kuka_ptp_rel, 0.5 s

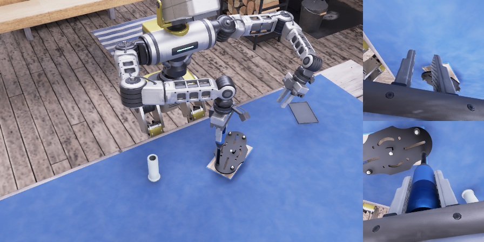R joints 100 21 -94 90 -81 89 34, 455 -45 965, 1 1 -100, 57 -82 0, 34. L joints 54 84 -62 104 112 -81 93, 351 346 883, -10 -45 -89, 98 -22 0, 26. Torso joints 371. Base. Camera 1171 -601 1854, -65 36 -68, 48 88 0

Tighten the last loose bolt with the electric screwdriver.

R: GRIP(0.4)
